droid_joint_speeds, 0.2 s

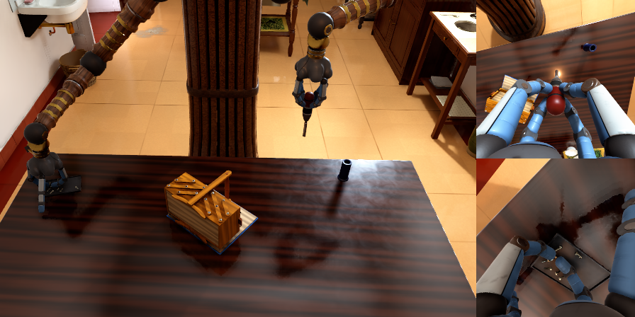R joints 87 44 -83 72 39 -80 -111, 528 -711 764, 1 -9 -100, -11 99 -9, 7, tips 0 -14 163, 146 0 157, 0 13 163, -146 0 157. L joints 75 101 -94 135 95 -80 1, 486 327 1179, 0 0 -100, -53 85 0, 28, tips 0 23 177, 22 0 177, 0 -24 178, -24 0 178. Torso joints 471. Base. Camera 1720 48 1982, -75 2 -66, 1 100 2

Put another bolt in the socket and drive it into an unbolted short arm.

[0.00, -0.01, 0.00, 0.00, -0.01, 0.00, 0.01, 0.97, 0.000, 0.010, 0.000, 0.000, 0.000, 0.000, 0.000, -0.011, -0.001, 0.000, 0.000, 0.000, 0.00, 0.00, 0.00, 0.00, 0.00, 0.00, 0.00, 0.94, 0.000, 0.000, 0.000, 0.000, 0.000, 0.000, 0.000, 0.000, 0.000, 0.000, 0.000, 0.000, 0.000, 0.000, 0.000, 0.00]
